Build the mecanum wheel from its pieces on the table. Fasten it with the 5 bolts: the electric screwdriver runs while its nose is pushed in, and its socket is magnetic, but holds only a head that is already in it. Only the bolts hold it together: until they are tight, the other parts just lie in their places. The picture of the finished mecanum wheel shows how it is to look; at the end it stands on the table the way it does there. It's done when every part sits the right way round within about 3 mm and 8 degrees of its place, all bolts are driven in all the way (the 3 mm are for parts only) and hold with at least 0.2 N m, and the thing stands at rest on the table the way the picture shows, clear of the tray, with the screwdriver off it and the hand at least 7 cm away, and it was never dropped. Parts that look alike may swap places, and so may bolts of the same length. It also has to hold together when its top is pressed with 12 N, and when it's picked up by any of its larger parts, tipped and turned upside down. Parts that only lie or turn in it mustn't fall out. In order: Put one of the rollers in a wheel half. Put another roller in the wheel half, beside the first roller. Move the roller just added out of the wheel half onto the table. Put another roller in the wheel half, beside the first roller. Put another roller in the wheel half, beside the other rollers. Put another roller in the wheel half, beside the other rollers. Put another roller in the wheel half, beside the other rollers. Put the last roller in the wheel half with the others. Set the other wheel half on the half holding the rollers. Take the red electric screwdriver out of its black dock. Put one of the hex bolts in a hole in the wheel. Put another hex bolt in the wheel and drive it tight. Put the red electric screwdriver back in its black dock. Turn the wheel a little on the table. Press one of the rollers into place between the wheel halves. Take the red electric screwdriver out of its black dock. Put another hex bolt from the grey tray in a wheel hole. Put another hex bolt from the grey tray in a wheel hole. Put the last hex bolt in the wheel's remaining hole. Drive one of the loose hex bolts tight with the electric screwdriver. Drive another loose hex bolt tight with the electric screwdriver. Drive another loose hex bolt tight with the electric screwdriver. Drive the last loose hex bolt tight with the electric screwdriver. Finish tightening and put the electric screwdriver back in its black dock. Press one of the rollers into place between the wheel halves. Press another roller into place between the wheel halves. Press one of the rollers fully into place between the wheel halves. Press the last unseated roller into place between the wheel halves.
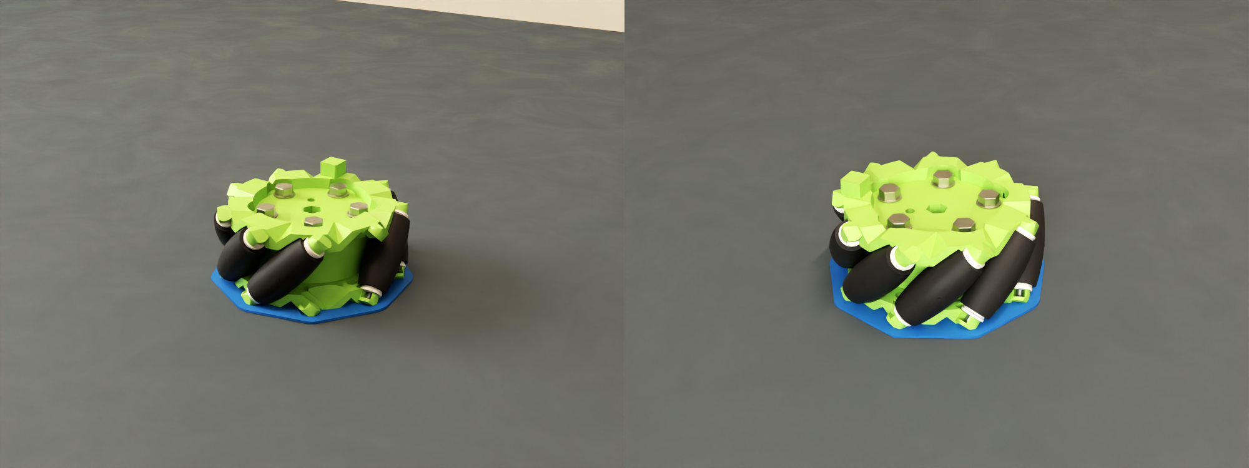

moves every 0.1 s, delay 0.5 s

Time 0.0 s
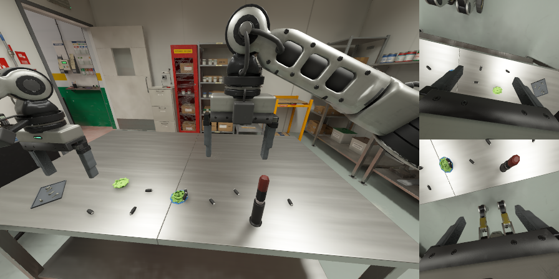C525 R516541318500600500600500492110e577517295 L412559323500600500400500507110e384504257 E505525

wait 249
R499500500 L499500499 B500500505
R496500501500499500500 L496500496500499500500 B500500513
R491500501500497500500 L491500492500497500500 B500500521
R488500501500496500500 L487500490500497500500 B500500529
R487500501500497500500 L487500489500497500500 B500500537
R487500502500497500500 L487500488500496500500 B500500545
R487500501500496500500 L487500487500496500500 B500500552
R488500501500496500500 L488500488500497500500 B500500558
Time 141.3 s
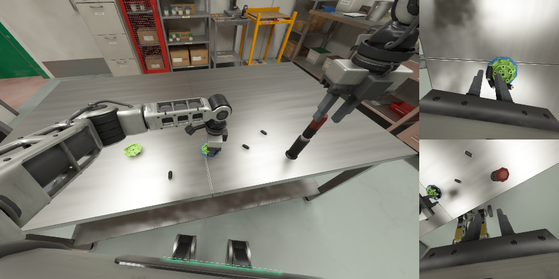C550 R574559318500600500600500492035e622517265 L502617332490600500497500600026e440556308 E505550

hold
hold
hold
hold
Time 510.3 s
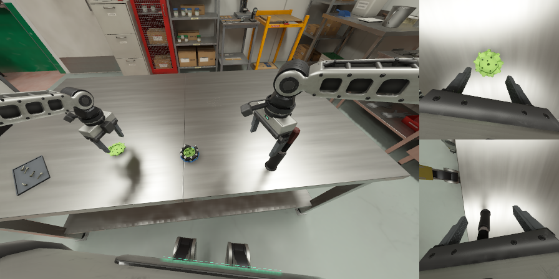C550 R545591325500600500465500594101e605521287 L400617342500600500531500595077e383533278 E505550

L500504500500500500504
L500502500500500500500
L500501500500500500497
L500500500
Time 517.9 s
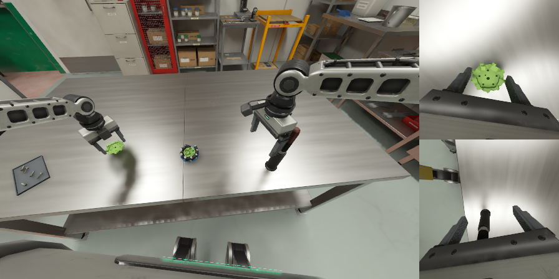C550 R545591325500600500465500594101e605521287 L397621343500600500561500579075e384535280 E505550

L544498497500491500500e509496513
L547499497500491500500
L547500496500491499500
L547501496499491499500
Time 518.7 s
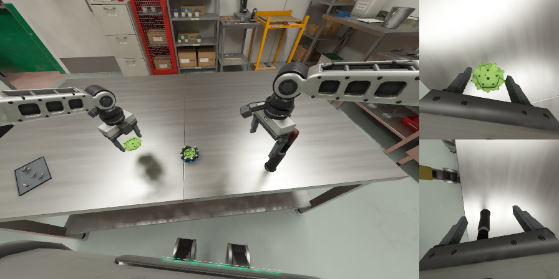C550 R545592325500600500465500594101e605522287 L422614341500600501546500589075e387532283 E505550

L547500497500490499500e526501521
L547500496500490499500
L545499497500491500500
L541502497500492500500
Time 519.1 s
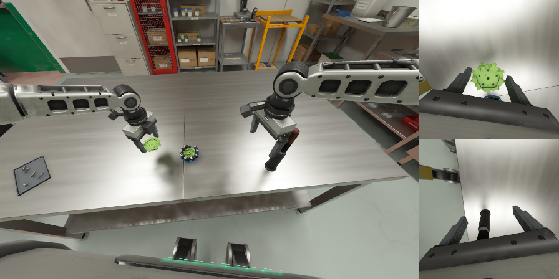C550 R545592325500600500465500594101e604521287 L442613340500600500533500594075e394532291 E505550

L535505498500493500500
L525510498500495500500
L515514499500497499500
L506514500e507505503
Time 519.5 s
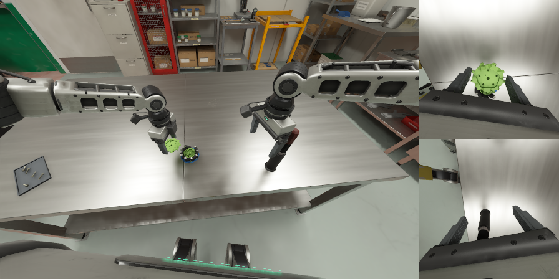C550 R545592325500600500465500594101e605522287 L463614339500600500520500598075e404534300 E505550

L502512500
L500507500
L500504500
hold
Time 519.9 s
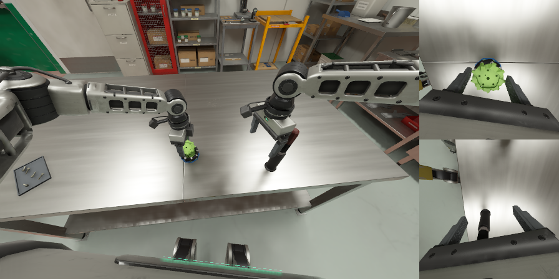C550 R545592325500600500465500594101e604522287 L476617338500600500511500599075e415537306 E505550

hold
hold
hold
L500500500500500501500
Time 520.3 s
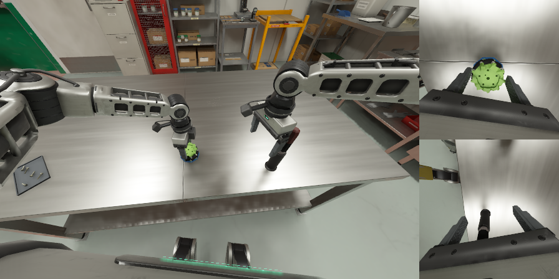C550 R545591325500600500465500594101e605521287 L477620338501600500510500600075e417538307 E505550

hold
hold
hold
hold
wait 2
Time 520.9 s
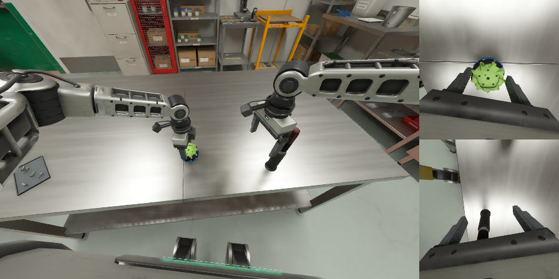C550 R545591325500600500465500594101e605521287 L477621338500600500510500600075e418538307 E505550

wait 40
L501499499
hold
hold
hold
hold
hold
hold
hold
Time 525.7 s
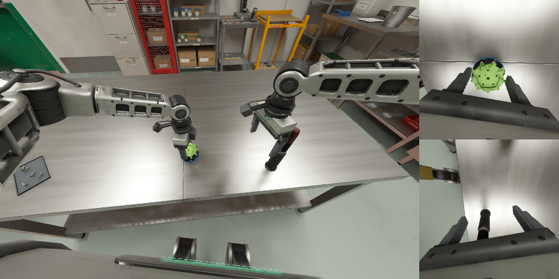C550 R545591325500600500465500594101e605521287 L477620338500600500510500599075e418538307 E505550

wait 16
L500501500500498500500
L501503500500495500500
L501504500500494500500
L501503500
hold
L500501501500502500500
L500501501500502500513
hold
hold
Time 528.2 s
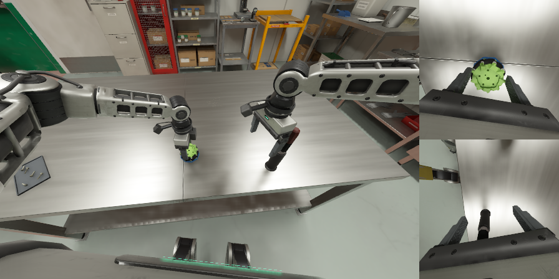C550 R545591325500600500465500594101e605521287 L477621338500600500504500600075e418538307 E505550

hold
L500499500
L500495500
L501491500500500500503
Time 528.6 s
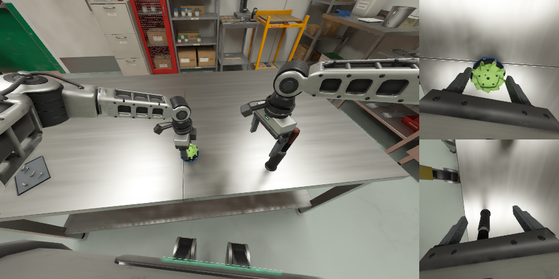C550 R545591325500600500465500594101e605521287 L478622338500600500505500600088e419539307 E505550

L504486499
L509485498500501500497
L517487498
L522490499500500500497
L519494499
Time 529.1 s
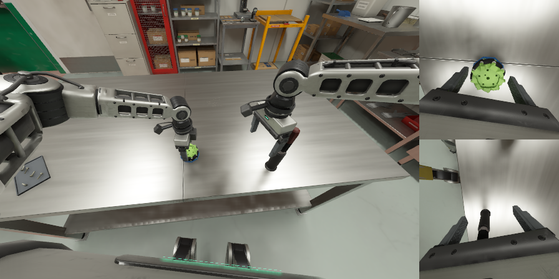C550 R545591325500600500465500594101e605521287 L478621338500600500505500600088e419538307 E505550

L512497499500500500497
hold
L502500500500500500497
hold
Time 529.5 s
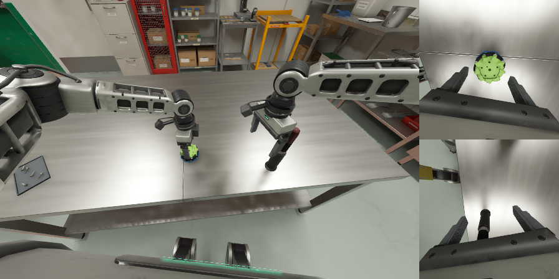C550 R545591325500600500465500594101e605521287 L482615337500600500506500600088e420536308 E505550

L500501500500500500497
hold
L500500500500500500497
hold
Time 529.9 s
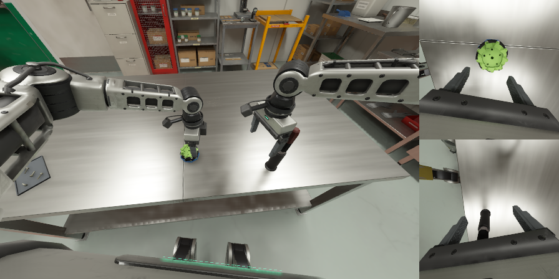C550 R545591325500600500465500594101e605521287 L487614337500600500506500600082e424536310 E505550

L500500500500500500497
L500500500
hold
hold
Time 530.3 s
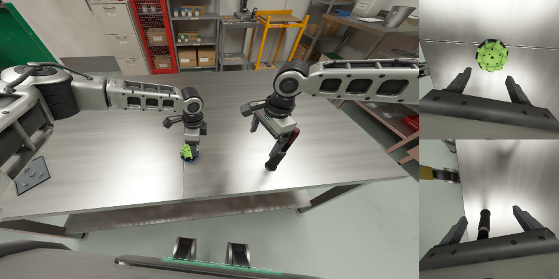C550 R545591325500600500465500594101e605521287 L487614337500600500506500600076e425536310 E505550

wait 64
B500500502
R497500501500499500500 L497500500500499500500 B500500510
R491500504500497500500 L490500499500497500500e491495498 B500500525
R482500507500495500500 L480500497500495500500 B500500542
R476499509500494500500 L474500496500494500500 B500500556
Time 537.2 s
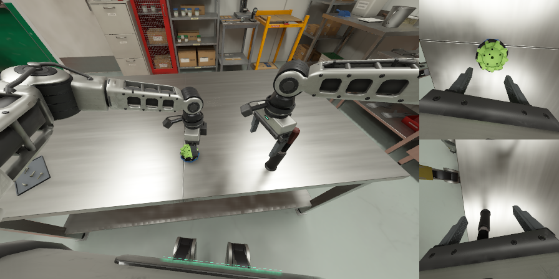C550 R545591325500600500465500594101e605521287 L487614337500600500506500600070e425536310 E505550

R476499508500494500500e479497515 L474500496500494500500 B500500565
R481501506500495500500 L479500496500495500500 B500500568
R489501503500497500500 L488500497500497500500 B500500565
R497501501 L497501498 B500500558
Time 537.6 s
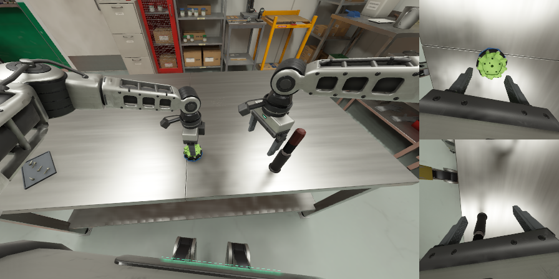C550 R542590326500600500462500592101e604520287 L484613337500600500503500600070e424534311 E505550

R506499499501501500500 L506500501500501500500 B500500548
R513499496501503500500 L515499503500504500500 B500500533
R520500493500506500500 L522500504500506500500 B500500515
R525500491500507500500 L526500505500506500500
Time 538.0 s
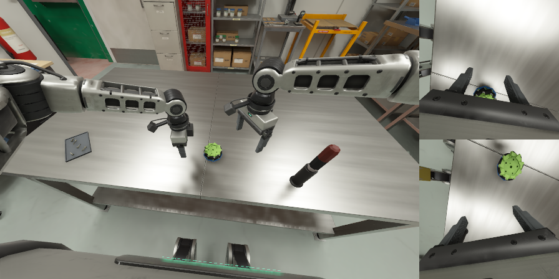C550 R534592329500600500455500589101e597522291 L475614335500600500495500600070e417534308 E505550

R523500491500506500500 L524500504500506500500
R515500494500504500500 L516499502500504500500
R506500497 L507500501
hold
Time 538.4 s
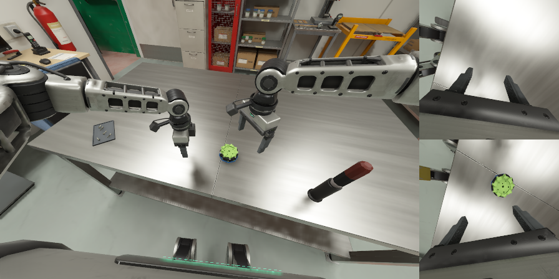C550 R537592328500600500457500590101e597522292 L479614336500600500498500600070e417534307 E505550

L501500500
hold
hold
R501500500 L500500500500501500500
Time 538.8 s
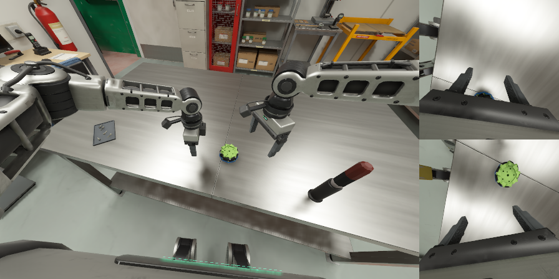C550 R545592325500600500464500593101e605522287 L487614337500600500505500600070e424536310 E505550

R500500500 L500500500500500500500
hold
hold
hold
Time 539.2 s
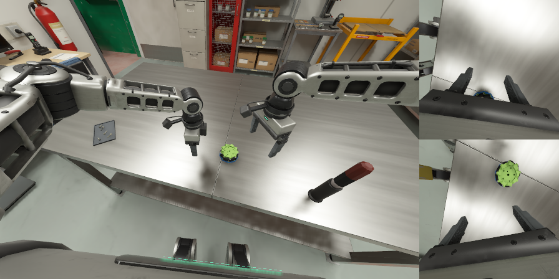C550 R545592325500600500464500593101e605522287 L487614337500600500505500600070e425536310 E505550

hold
hold
hold
hold
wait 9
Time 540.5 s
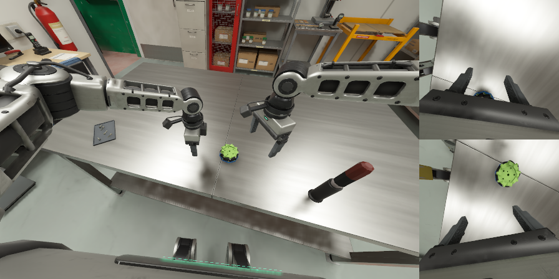C550 R545592325500600500464500593101e605522287 L487614337500600500505500600070e425536310 E505550

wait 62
R500498500
R500494500500500500503
R502488498
R505484496500500500492
R512481491500501500500
R519480486500502500492
R526482480500502500500
R532484476500502500492
R536485474499502500500
